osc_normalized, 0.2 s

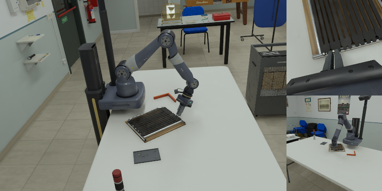R 415 -123 41, -43 -30 -85, -57 82 0, 6. Base. Camera 399 -1564 986, -13 87 -48, 99 9 -10

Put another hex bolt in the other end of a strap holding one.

[0.004, 0.002, -0.010, 0.000, 0.000, 0.000, 1.00, 0.000, 0.000, 0.000]
